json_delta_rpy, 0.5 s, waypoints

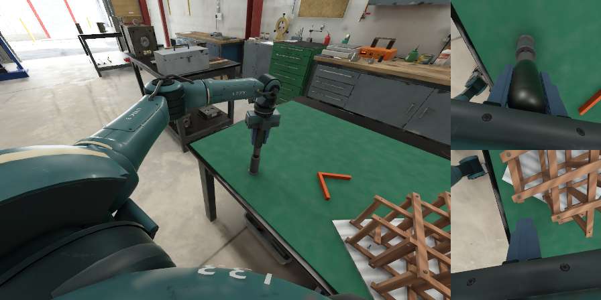R 400 -291 272, -1 0 -100, 98 -18 -1, 0. L 584 258 176, 1 1 -100, 71 -70 0, 34. Base. Head 37 40. Camera 97 51 563, 61 46 -65, 60 -80 0

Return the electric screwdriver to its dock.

{"right": {"position": {"x": -0.5, "y": 0.2, "z": -0.1}}, "left": {"position": {"x": 0.0, "y": 0.0, "z": -10.0}, "rotation": {"roll": -0.6, "pitch": 0.0, "yaw": -0.5}, "grip": 0.00}, "base": {"forward": 0.2, "left": -0.4, "turn_left": 0.0}}
